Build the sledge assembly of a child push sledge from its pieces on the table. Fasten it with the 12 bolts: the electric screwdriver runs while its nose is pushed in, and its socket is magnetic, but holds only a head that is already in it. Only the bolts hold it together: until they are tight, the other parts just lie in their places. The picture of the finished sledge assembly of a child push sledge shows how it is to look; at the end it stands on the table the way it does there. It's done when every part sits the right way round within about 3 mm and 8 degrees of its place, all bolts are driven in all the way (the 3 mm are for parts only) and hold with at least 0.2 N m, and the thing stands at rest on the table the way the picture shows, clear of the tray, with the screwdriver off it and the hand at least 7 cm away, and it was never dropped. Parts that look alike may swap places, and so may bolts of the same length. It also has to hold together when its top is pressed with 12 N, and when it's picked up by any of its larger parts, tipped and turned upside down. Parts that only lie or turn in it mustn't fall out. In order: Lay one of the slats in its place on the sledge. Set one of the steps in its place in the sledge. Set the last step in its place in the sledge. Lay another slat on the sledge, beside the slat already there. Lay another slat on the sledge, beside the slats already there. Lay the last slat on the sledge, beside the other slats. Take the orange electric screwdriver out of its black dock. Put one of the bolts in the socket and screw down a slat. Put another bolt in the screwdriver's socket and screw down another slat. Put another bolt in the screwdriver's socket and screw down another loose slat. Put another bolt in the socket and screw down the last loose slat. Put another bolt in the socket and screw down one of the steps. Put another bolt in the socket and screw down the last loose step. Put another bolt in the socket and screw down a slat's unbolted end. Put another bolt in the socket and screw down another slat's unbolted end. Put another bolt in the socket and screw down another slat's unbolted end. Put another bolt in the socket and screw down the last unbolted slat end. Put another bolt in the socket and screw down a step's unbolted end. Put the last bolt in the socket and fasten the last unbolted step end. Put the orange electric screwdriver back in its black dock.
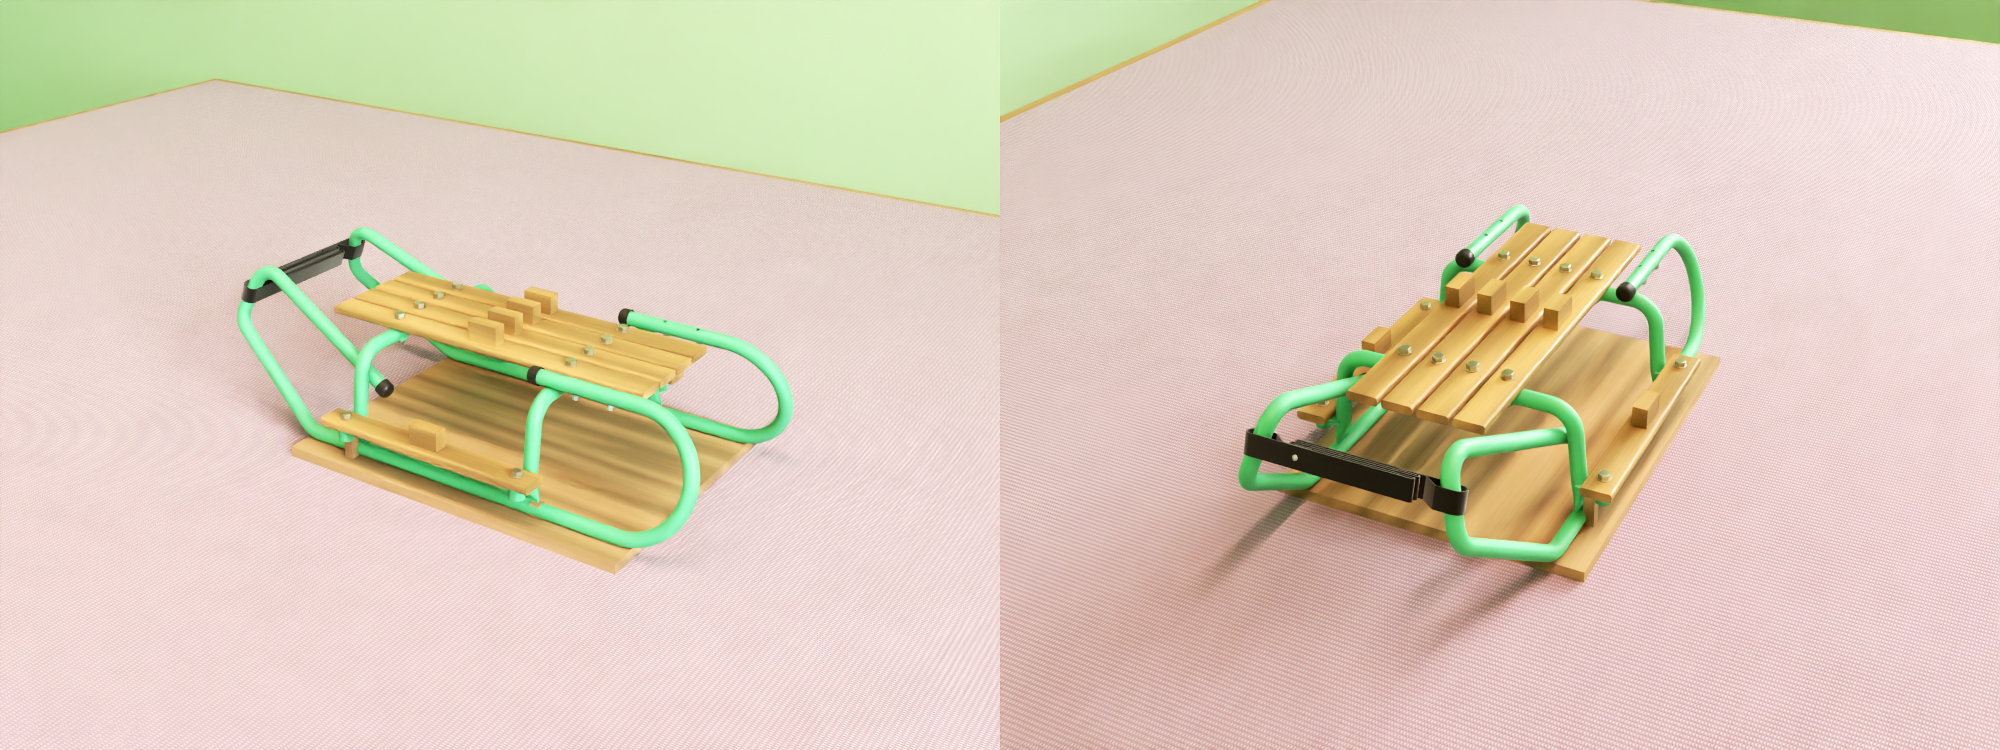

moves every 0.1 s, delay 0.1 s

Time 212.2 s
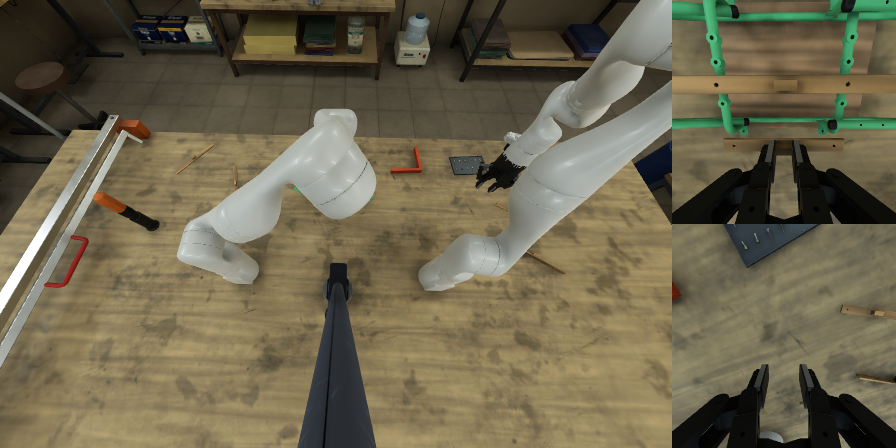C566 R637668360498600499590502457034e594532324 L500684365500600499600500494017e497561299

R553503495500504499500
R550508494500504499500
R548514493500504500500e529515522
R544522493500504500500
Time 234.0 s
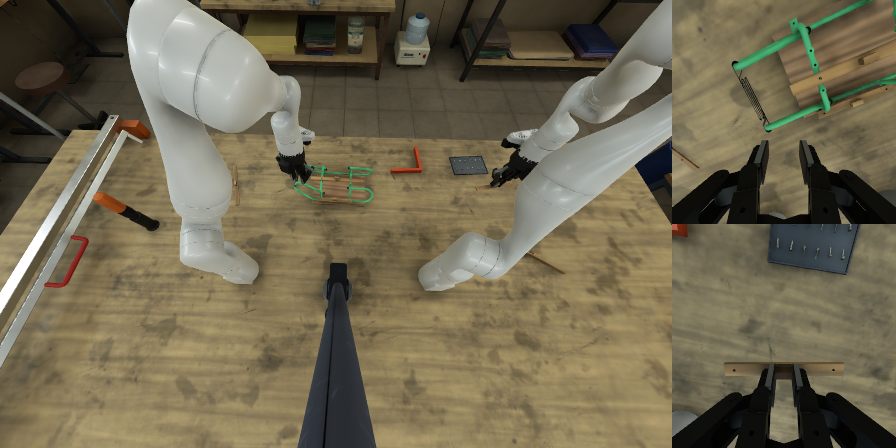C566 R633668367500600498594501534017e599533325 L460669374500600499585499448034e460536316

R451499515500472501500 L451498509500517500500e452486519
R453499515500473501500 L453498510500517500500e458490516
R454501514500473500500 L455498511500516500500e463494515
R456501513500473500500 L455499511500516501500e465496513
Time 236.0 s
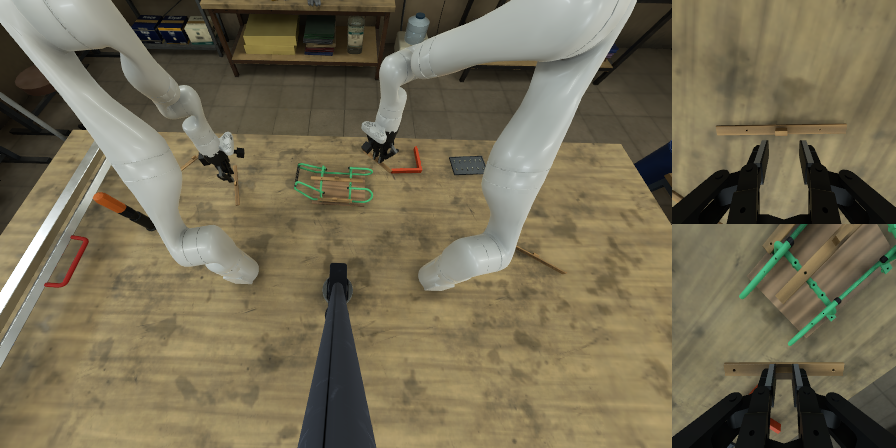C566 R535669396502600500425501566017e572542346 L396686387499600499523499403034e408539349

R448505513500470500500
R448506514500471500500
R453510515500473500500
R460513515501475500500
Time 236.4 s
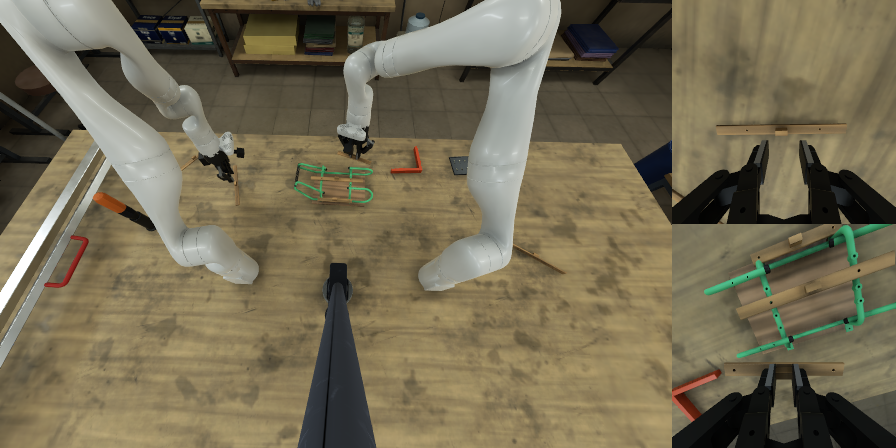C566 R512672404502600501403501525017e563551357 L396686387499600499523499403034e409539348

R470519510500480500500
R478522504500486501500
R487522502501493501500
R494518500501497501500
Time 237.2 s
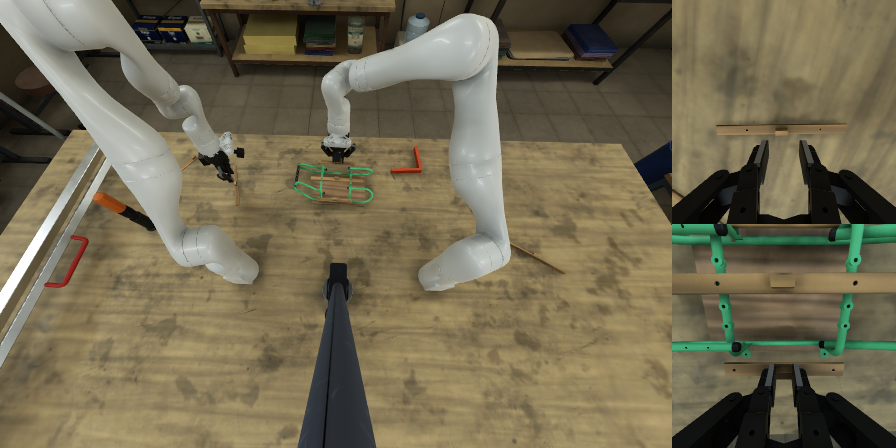C566 R503684406501600501400501507017e556562365 L396686387499600499523499403034e409539348

hold
hold
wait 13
R500502500
R500504500
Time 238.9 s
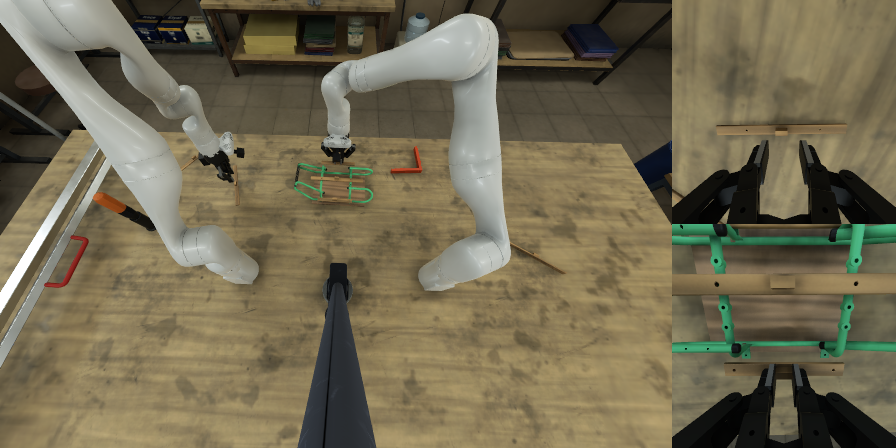C566 R503684406501600501400501507017e556562365 L396686387499600499523499403034e409539348

R500507499
R499508499
R499510499
R500511499e495503501
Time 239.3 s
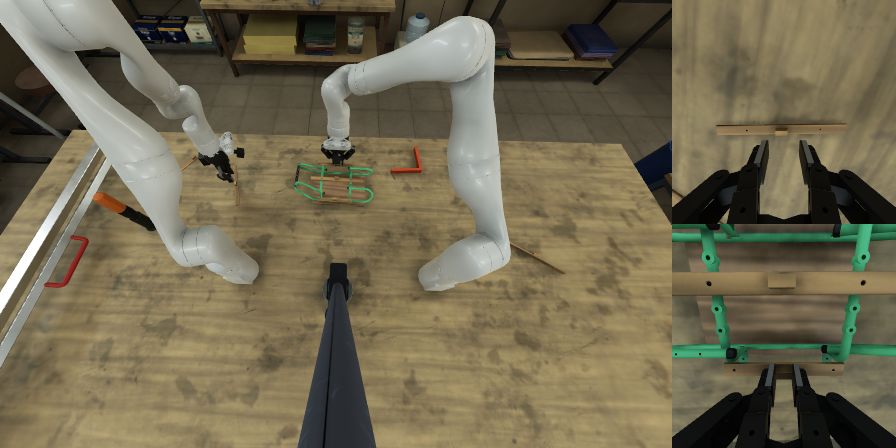C566 R503688405501600501400501507017e555563366 L396686387499600499523499403034e409539348

R500510499
R499507499
R500505500
R500503500
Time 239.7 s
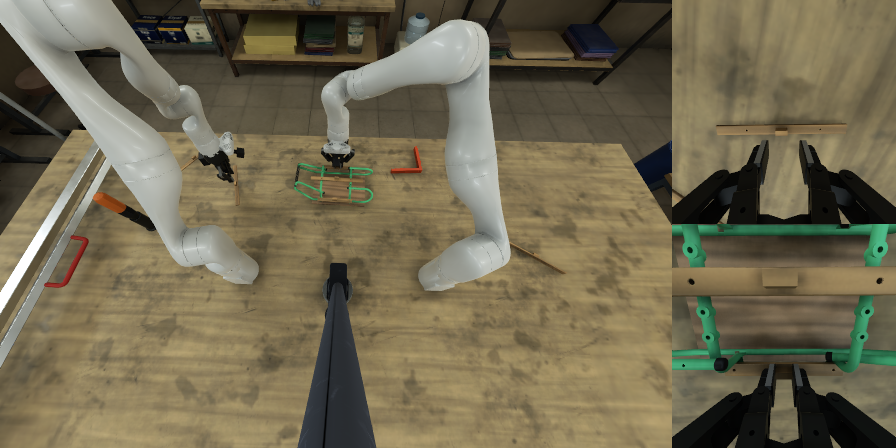C566 R503690405501600501400501507017e553564366 L396686387499600499523499403034e409539348

R500502501
hold
R500501500
hold
hold
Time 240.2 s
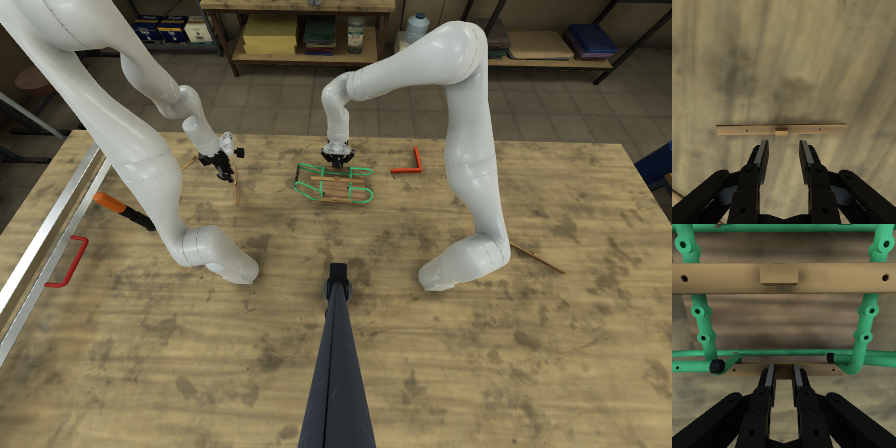C566 R503691405501600501400501507017e553565367 L396686387499600499523499403034e409539348

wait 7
R499500500
hold
hold
hold
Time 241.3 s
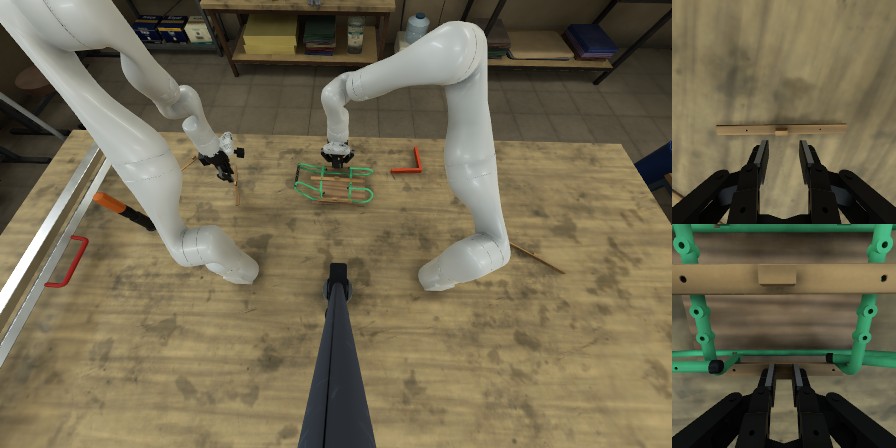C566 R502691405501600501400501507017e553565367 L396686387499600499523499403034e409539348

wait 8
R500500501500500500514
hold
hold
hold
hold
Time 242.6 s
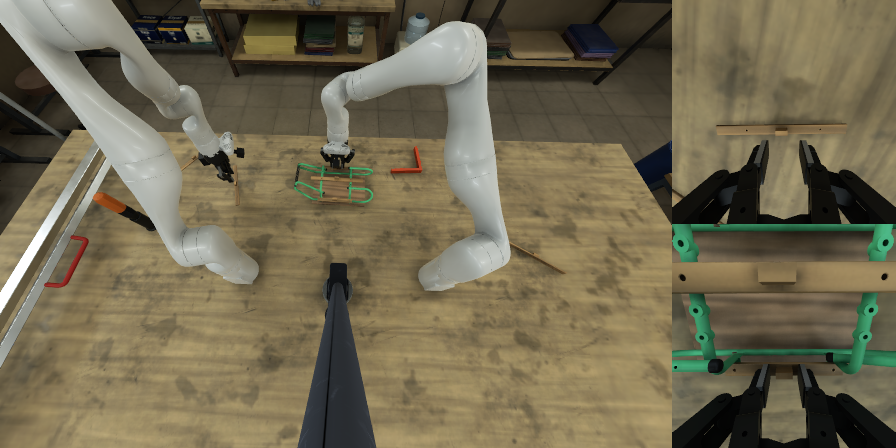C566 R503691405501600501400501507031e553565367 L396686387499600499523499403034e409539348

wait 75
R500500500500500500484
hold
hold
hold
R500500500500500500497
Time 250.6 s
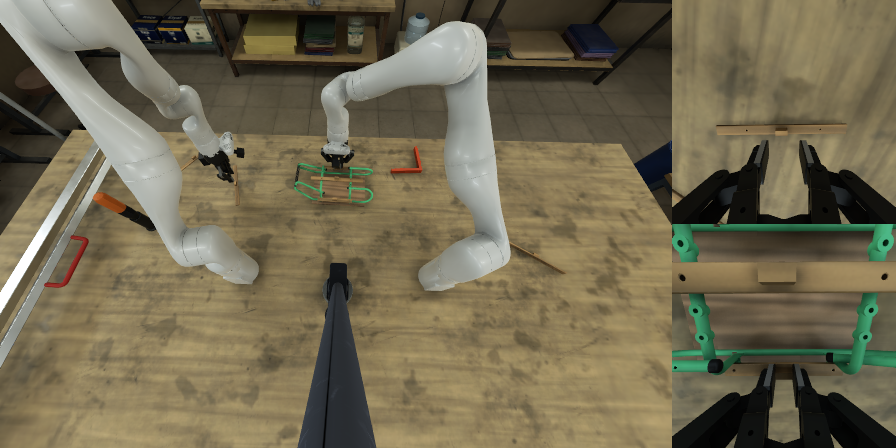C566 R502691405501600501400501507017e553565367 L396686387499600499523499403034e409539348

hold
R500500500500500500496
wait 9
R500500499
hold
R500500499
hold
hold
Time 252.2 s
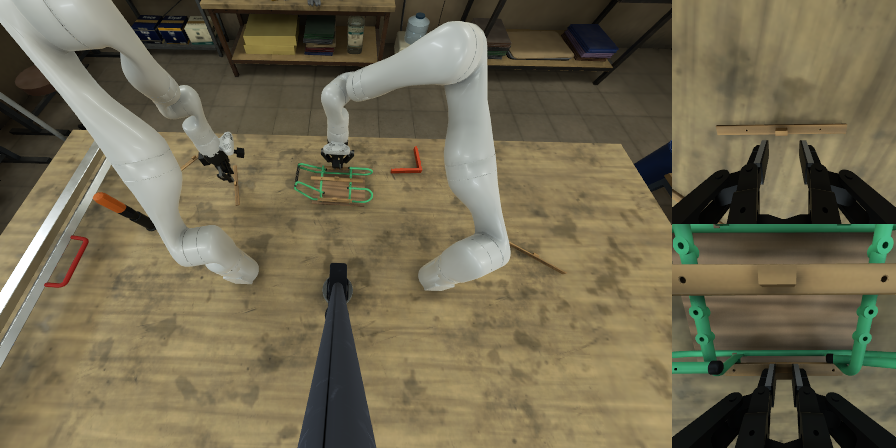C566 R502691405501600501400501507017e553565367 L396686387499600499523499403034e409539348

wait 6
R500500500500500500515
R500500500500500500514
hold
hold
hold
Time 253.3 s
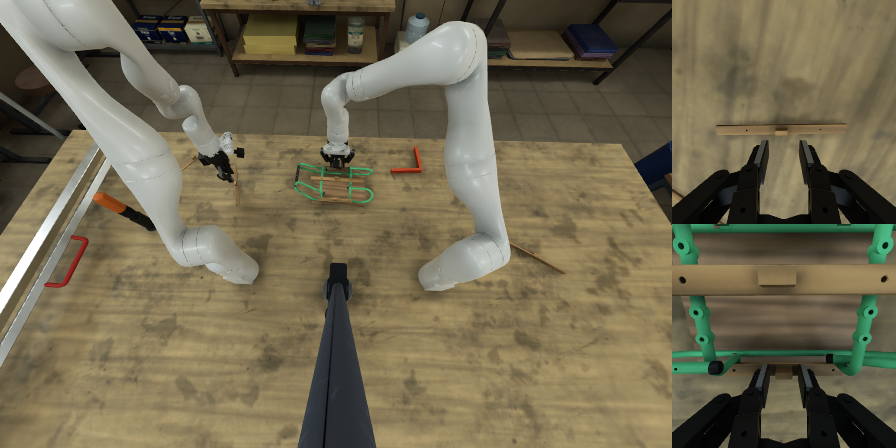C566 R502691405501600501400501507031e553565367 L396686387499600499523499403034e409539348

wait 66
L500504501
L500508501500499500500
L499514501
L498518501
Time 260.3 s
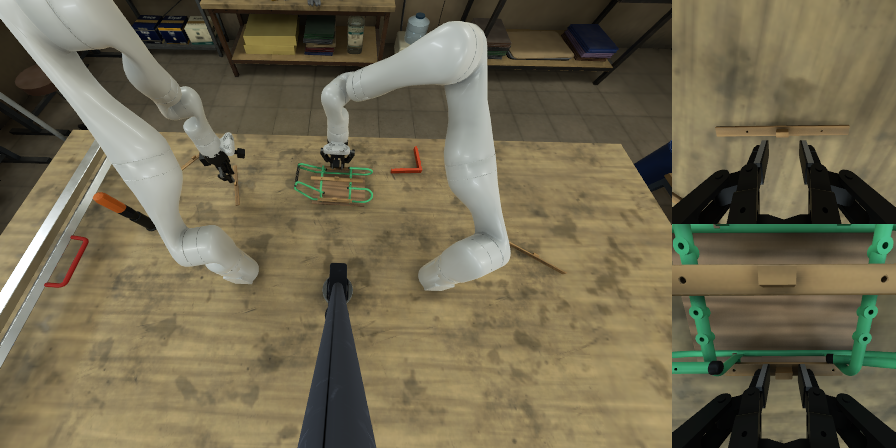C566 R502691405501600501400501507031e553565367 L396689388499600499524499403034e408541351

L497521501
L497520500
L498515500
L500509500501499500481
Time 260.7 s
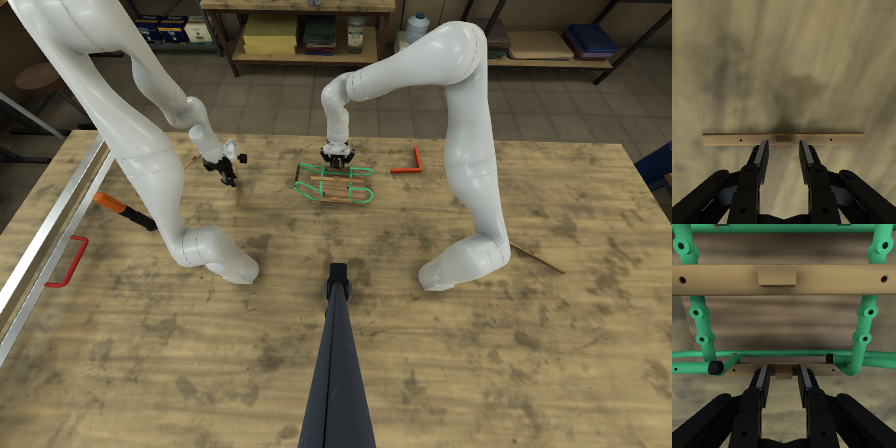C566 R502691405501600501400501507031e553565367 L395697388499600499524499403034e405546358

L500505501
L500502500500500500500
hold
L500500500500500500496
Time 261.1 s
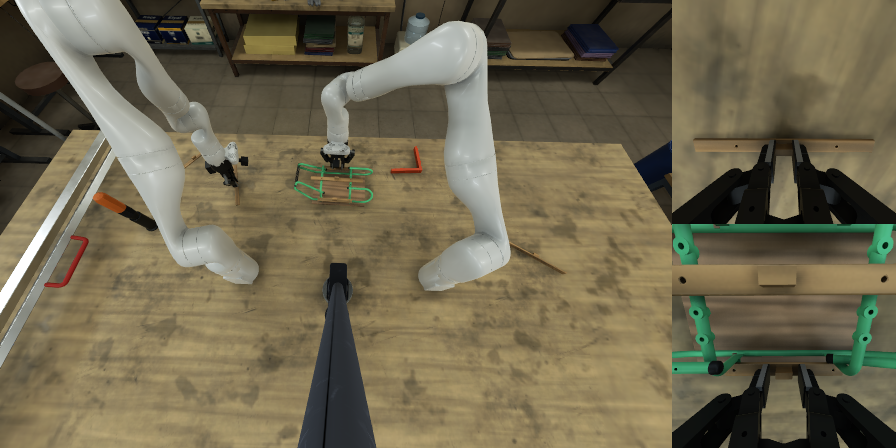C566 R502691405501600501400501507031e553565367 L395698388499600499525499403018e405546359

hold
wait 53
R500499500 L500499501
R500495500 L500497501
R499490500 L500492500
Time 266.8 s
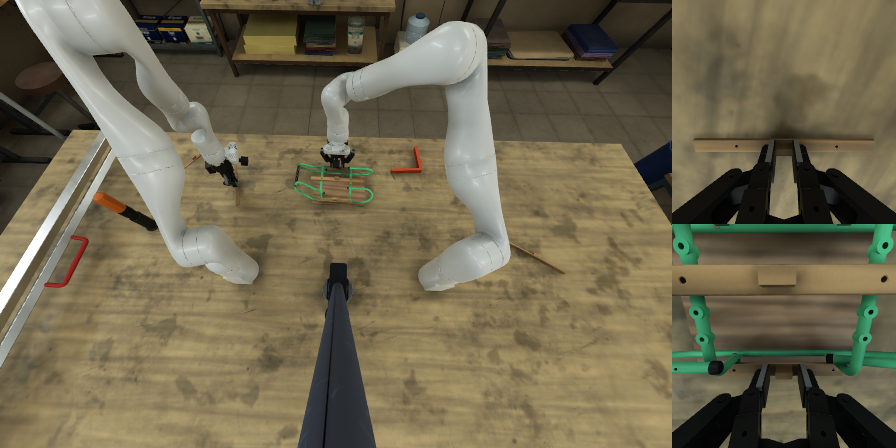C566 R503691405501600501400501507031e553564367 L395698388499600499525499403017e405546358

R499483500 L503485499500502500500
R501479500 L507478499500503500500
R505474500500502500500 L512469499500505500500
R511473499500506500503 L516462500499508500500
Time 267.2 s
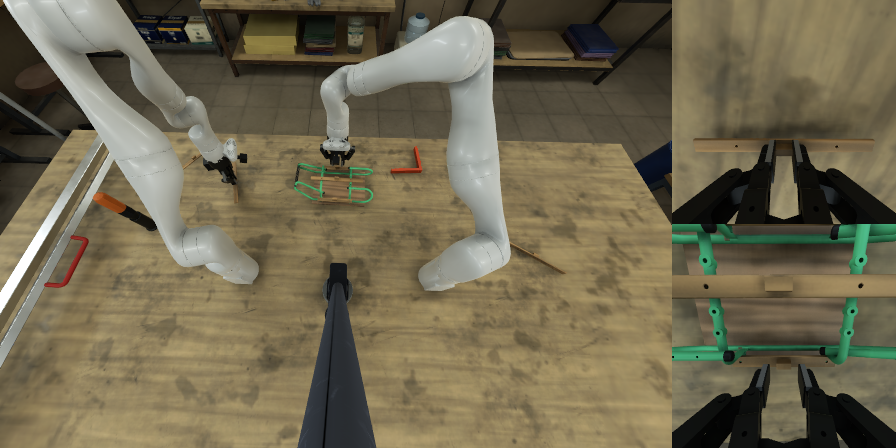C566 R503682405501600501400501508031e556560364 L397689388499600500521500402017e408541350

R521474498500512500500 L521458501499511500500
R532478498500517500500 L527460501499514500500
R541483496499523500500 L534467500499517500500
R545485493499526500500 L540477500499520500500
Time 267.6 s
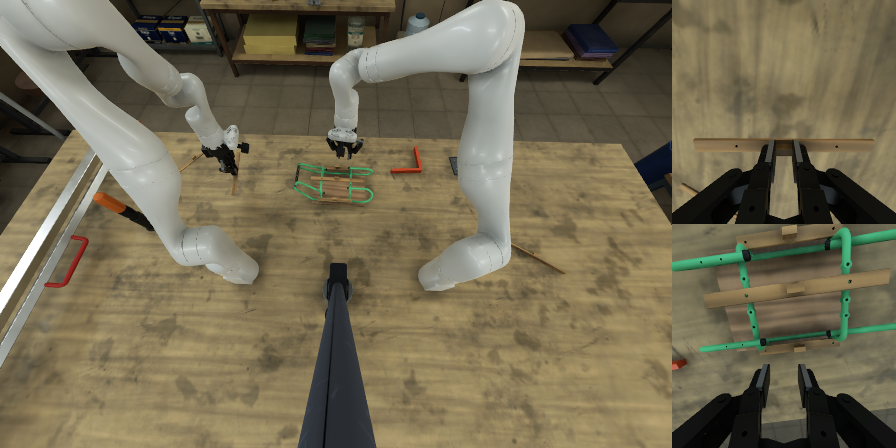C566 R513673404501600501404501526031e564551357 L406674388499600500505500400017e414533337

R549488489500528500500 L546486499500523500500
R551491485500529500500 L550493499500525500500
R551494482500529500500 L552498499500526500500
R551497480499528500500 L553499499499527499500
